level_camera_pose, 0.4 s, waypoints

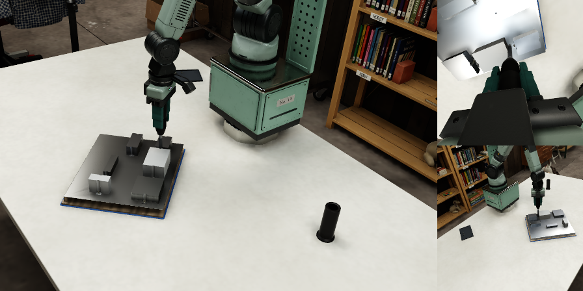R -110 763 1214, 0 100 0, 30 0 95, 33. Camera 1687, 4 57 82, 100 -7 0
R473691554500600500530500595033

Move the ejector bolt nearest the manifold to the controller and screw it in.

R473691554500600499530501595000
